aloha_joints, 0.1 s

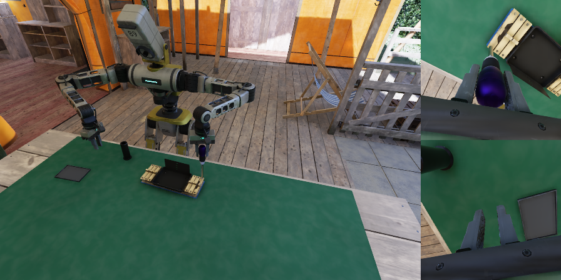R joints 85 51 -98 112 -98 81 -29, 401 -200 133, 0 0 -100, 100 2 0, 20. L joints 104 83 -107 116 -90 87 54, 358 376 196, 1 0 -100, 36 -93 0, 35. Torso joints 419. Base. Camera 1111 638 852, -78 -23 -59, -30 95 2
[1.824, 1.452, -1.870, 2.033, -1.574, 1.510, 0.940, 0.31, 1.478, 0.893, -1.703, 1.962, -1.703, 1.407, -0.507, 0.18, 0.419, 0.000, 0.000, 0.000]

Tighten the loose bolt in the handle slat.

[1.846, 1.416, -1.836, 1.991, -1.538, 1.556, 0.932, 0.00, 1.477, 0.893, -1.703, 1.961, -1.703, 1.406, -0.508, 0.18, 0.419, 0.000, 0.000, 0.000]
